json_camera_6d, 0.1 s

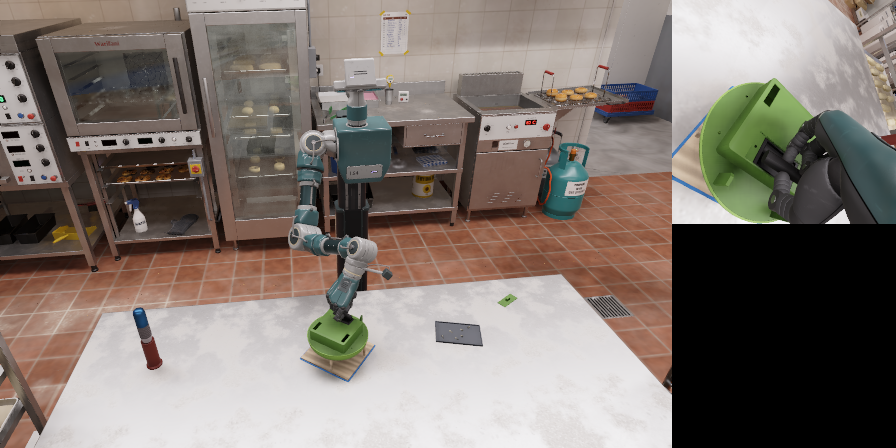R 22 287 1407, -6 76 64, -54 51 -66, 2, tips 18 35 106, 18 59 107, 7 45 63, -10 43 56, -21 42 51. Base. Camera 1069, -2 -87 -50
{"arm": {"position": [0.022, 0.287, 1.407], "rotation": [0.836, 0.392, -0.383, -0.544, 0.512, -0.664], "gripper": 0.002, "thumb": [0.018, 0.035, 0.106], "index": [0.018, 0.059, 0.107], "middle": [0.007, 0.045, 0.063], "ring": [-0.010, 0.043, 0.056], "little": [-0.021, 0.042, 0.051]}, "base": [0.000, 0.000, 0.000]}

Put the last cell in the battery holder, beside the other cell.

{"arm": {"position": [0.022, 0.292, 1.410], "rotation": [0.836, 0.392, -0.384, -0.545, 0.512, -0.664], "gripper": 0.000, "thumb": [0.019, 0.038, 0.105], "index": [0.019, 0.055, 0.105], "middle": [0.007, 0.045, 0.062], "ring": [-0.010, 0.043, 0.056], "little": [-0.021, 0.041, 0.052]}, "base": [0.000, 0.000, 0.000]}
